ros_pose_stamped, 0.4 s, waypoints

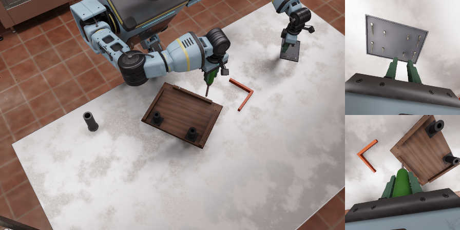R 494 36 974, 0 0 -100, -1 -100 0, 33. L 488 569 796, -1 0 -100, 62 -78 0, 26. Base. Camera 986 -524 1961, -39 29 -88, 59 81 1
right_pose: {position: {x: 0.4945, y: 0.0365, z: 0.9736}, orientation: {x: -1.000, y: 0.006, z: 0.000, w: 0.001}}
right_gripper: {position: 0.0335}
left_pose: {position: {x: 0.4882, y: 0.5690, z: 0.7964}, orientation: {x: -0.945, y: -0.328, z: 0.002, w: 0.002}}
left_gripper: {position: 0.0256}
base: {forward: 0.0000, left: 0.0000, turn_left: 0.000}

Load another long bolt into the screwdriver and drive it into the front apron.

right_pose: {position: {x: 0.4940, y: 0.0363, z: 0.9662}, orientation: {x: -1.000, y: 0.006, z: 0.000, w: -0.001}}
right_gripper: {position: 0.0000}
left_pose: {position: {x: 0.4881, y: 0.5690, z: 0.7965}, orientation: {x: -0.945, y: -0.328, z: 0.002, w: 0.002}}
base: {forward: -0.0002, left: 0.0001, turn_left: 0.000}
